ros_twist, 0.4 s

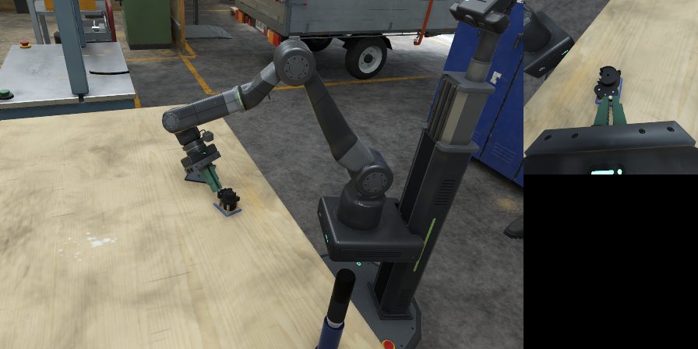R 538 37 818, -48 39 -78, 64 77 0, 6. Base. Camera 494 1000 1488, -8 -84 -54, -100 5 6

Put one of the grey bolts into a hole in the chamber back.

twist: {linear: {x: 0.000, y: -0.001, z: -0.011}, angular: {x: 0.00, y: 0.00, z: 0.00}}
gripper: {position: 0.000}
cmd_vel: {linear: {x: 0.000, y: 0.000}, angular: {z: 0.000}}
